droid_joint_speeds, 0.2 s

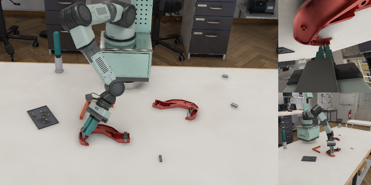R joints 34 69 36 118 45 -67 150, 491 -164 49, 48 -51 -71, 73 68 0, 11. Camera 1730 -39 1091, -83 6 -56, 4 100 5

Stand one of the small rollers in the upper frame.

[-0.02, 0.04, -0.01, -0.03, -0.02, -0.01, 0.01, 0.91]
